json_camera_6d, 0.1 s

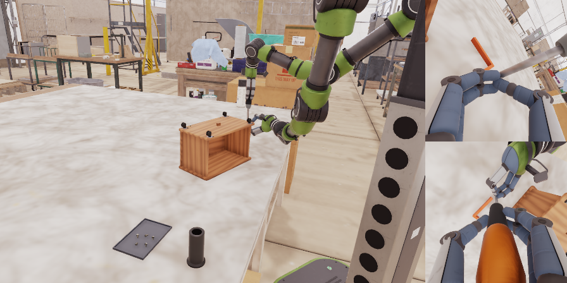R 179 -225 1517, -6 98 20, 3 21 -98, 18, tips 0 -18 144, 12 19 146, -12 16 146. L 178 -82 1550, -81 6 58, 24 -87 43, 0, tips 0 4 129, 12 -3 131, -12 -3 131. Base. Camera 565, 4 -93 -35
{"right": {"position": [0.179, -0.225, 1.517], "rotation": [0.997, 0.056, 0.044, 0.031, 0.205, -0.978], "gripper": 0.018, "thumb": [0.000, -0.018, 0.144], "index": [0.012, 0.019, 0.146], "middle": [-0.012, 0.016, 0.146]}, "left": {"position": [0.178, -0.082, 1.550], "rotation": [-0.528, -0.489, -0.695, 0.244, -0.871, 0.427], "gripper": 0.000, "thumb": [0.000, 0.004, 0.129], "index": [0.012, -0.003, 0.131], "middle": [-0.012, -0.003, 0.131]}, "base": [0.000, 0.000, 0.000]}

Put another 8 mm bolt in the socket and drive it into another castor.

{"right": {"position": [0.180, -0.225, 1.517], "rotation": [0.997, 0.057, 0.044, 0.031, 0.206, -0.978], "gripper": 0.004, "thumb": [0.000, 0.003, 0.135], "index": [0.012, 0.003, 0.140], "middle": [-0.012, 0.001, 0.140]}, "left": {"position": [0.178, -0.082, 1.550], "rotation": [-0.528, -0.489, -0.695, 0.244, -0.870, 0.428], "gripper": 0.000, "thumb": [0.000, 0.002, 0.128], "index": [0.012, -0.001, 0.129], "middle": [-0.012, -0.001, 0.130]}, "base": [0.000, 0.000, 0.000]}
